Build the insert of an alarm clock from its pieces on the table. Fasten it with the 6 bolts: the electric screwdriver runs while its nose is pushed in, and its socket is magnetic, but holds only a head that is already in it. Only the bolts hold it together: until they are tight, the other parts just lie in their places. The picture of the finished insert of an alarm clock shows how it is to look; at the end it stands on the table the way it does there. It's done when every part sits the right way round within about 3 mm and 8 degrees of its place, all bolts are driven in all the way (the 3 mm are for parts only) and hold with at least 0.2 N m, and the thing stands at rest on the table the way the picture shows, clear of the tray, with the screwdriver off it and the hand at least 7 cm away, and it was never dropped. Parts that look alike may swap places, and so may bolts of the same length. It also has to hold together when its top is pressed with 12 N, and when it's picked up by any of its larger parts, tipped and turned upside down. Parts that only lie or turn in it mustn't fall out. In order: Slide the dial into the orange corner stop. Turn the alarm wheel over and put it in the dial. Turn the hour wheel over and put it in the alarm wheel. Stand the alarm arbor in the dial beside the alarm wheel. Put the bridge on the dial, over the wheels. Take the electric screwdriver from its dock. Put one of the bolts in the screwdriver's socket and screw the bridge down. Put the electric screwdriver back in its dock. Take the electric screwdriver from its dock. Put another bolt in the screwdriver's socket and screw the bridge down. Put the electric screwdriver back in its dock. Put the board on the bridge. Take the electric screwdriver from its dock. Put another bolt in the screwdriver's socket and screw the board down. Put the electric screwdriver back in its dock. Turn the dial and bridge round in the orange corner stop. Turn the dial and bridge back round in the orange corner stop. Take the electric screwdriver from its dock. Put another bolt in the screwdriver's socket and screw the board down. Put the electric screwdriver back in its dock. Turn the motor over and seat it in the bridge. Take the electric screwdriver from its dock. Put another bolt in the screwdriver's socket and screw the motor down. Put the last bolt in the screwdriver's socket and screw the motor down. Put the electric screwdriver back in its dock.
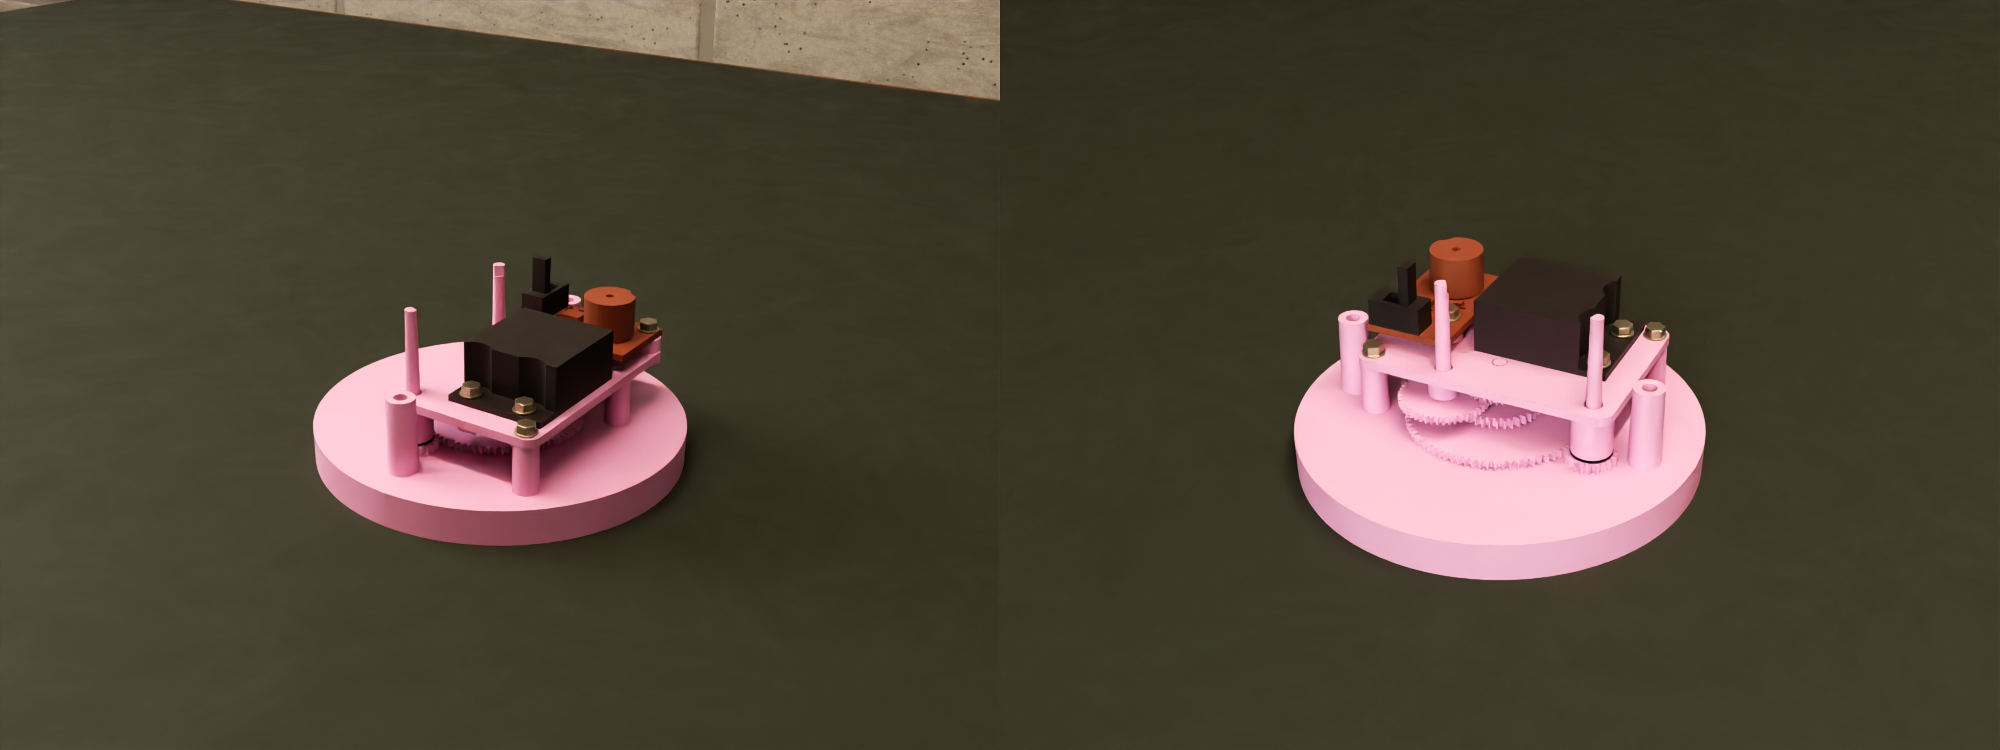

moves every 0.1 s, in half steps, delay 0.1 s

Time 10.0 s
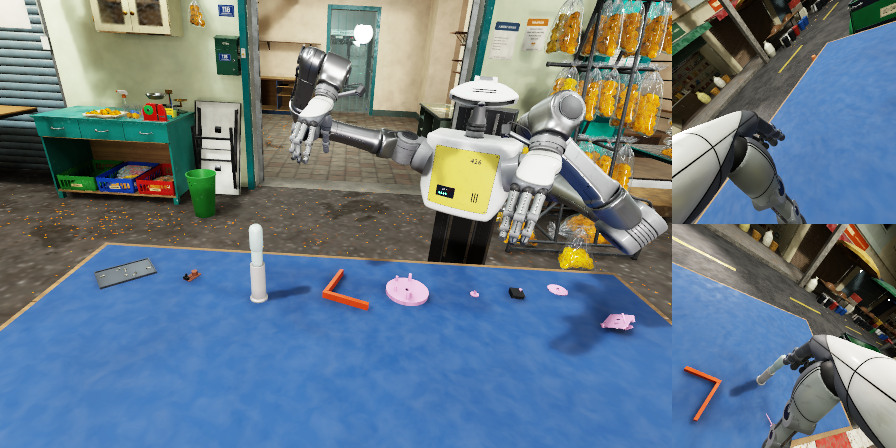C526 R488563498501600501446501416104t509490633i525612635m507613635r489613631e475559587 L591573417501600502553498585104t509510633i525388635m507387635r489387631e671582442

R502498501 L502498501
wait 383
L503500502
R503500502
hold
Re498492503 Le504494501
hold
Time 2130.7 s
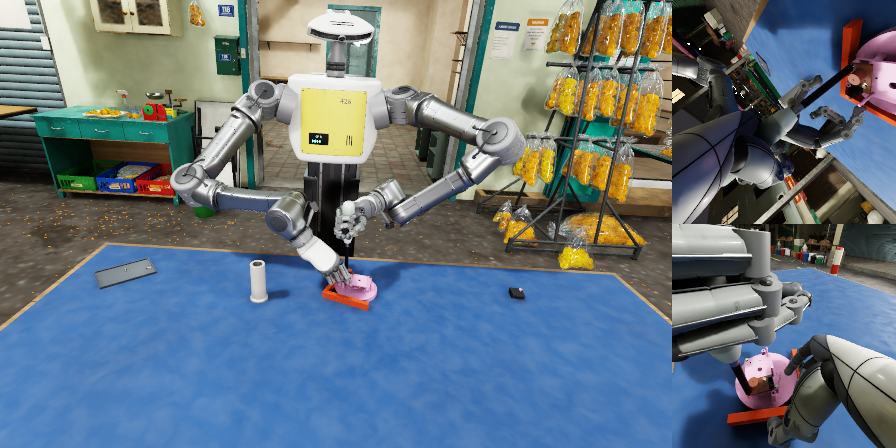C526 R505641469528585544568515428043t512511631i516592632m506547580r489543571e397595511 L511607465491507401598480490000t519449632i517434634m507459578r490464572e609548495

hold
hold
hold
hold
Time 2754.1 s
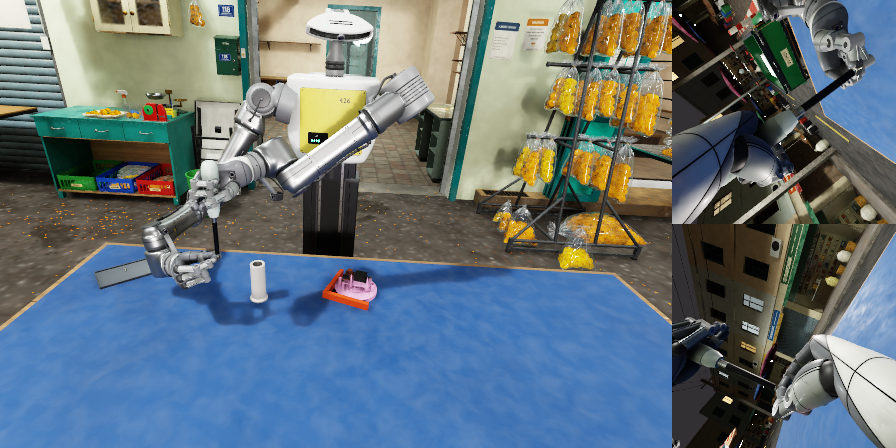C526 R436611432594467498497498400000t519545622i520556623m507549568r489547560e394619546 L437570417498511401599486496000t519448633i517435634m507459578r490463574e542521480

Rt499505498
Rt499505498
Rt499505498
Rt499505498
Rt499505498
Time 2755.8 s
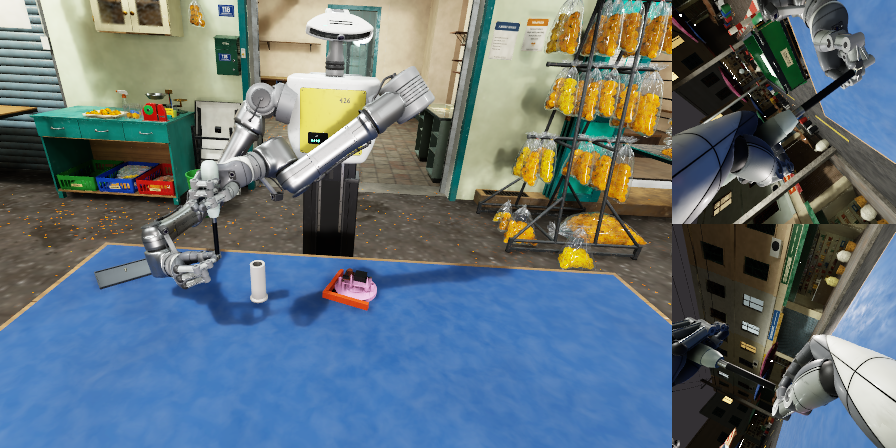C526 R436611432594467498497498400000t519545622i520556623m507549568r489547560e394619546 L437570417498511401599486496000t519448633i517435634m507459578r490463574e542521480

Rt499505498
Rt499505498
Rt499505498
Rt499505498
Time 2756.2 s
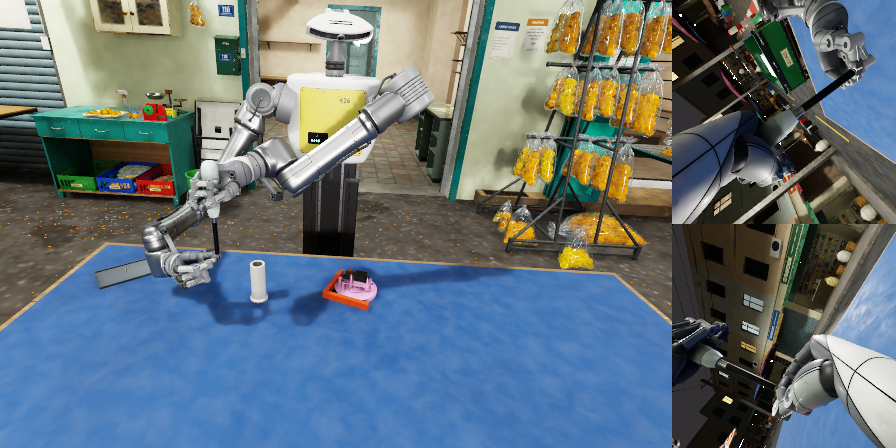C526 R436611432594467498497498400000t519545622i520556623m507549568r489547560e394619546 L437570417498511401599486496000t519448633i517435634m507459578r490463574e542521480

Rt499505498
Rt499505497
Rt499505497
Rt499505497
Rt499505498
Rt499505498
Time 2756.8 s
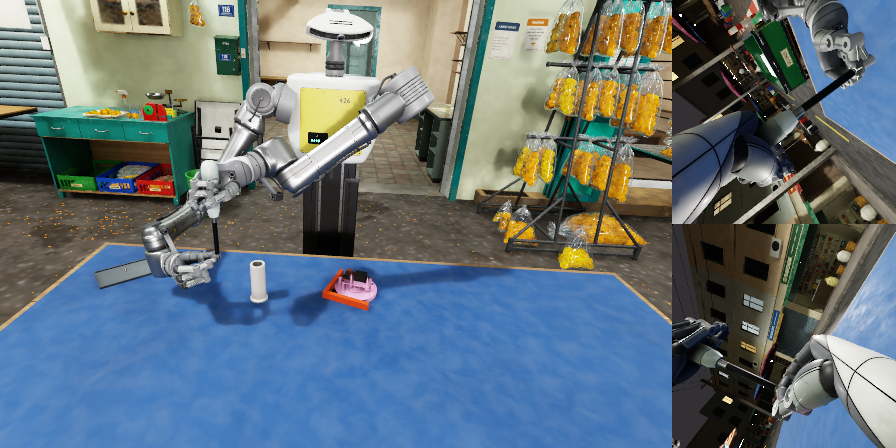C526 R436611432594467498497498400000t519545622i520556623m507549568r489547560e394619546 L437570417498511401599486496000t519448633i517435634m507459578r490463574e542521480

Rt499505498
Rt499505498
Rt499505498
Rt499505498
Rt499505497
Rt499505497
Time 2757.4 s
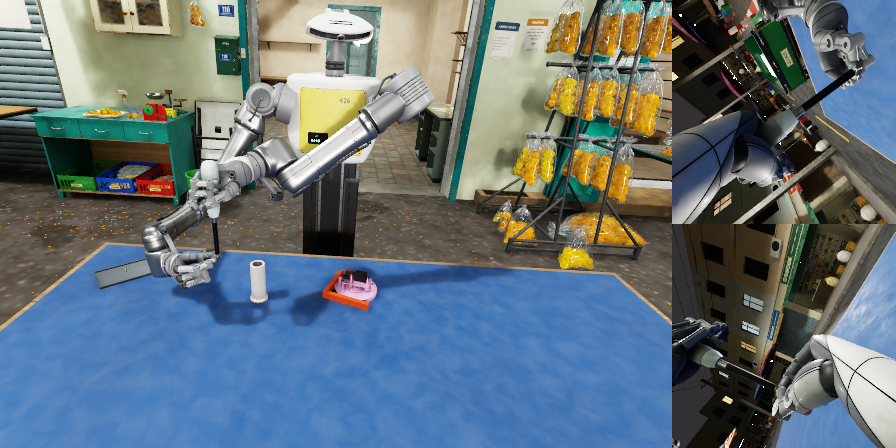C526 R436611432594467498497498400000t519545622i520556623m507549568r489547560e394619546 L437570417498511401599486496000t519448633i517435634m507459578r490463574e542521480

Rt499505497
Rt499506497i501496498
R502496501t499506497
Rt499506497
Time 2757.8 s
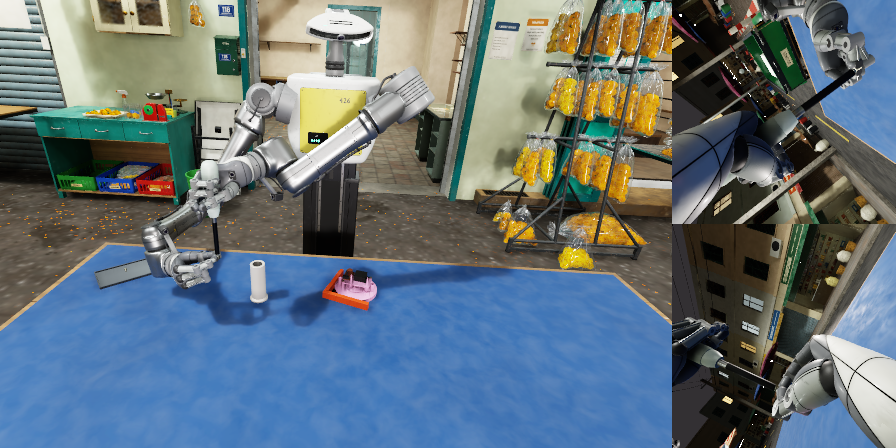C526 R436611432594467498497498400000t519545622i520556623m507549568r489547560e394619546 L437570417498511401599486496000t519448633i517435634m507459578r490463574e542521480

Rt499506497
Rt499506497
Rt499506497
R503496502t499506497
Rt499506497
R503496502t499506497
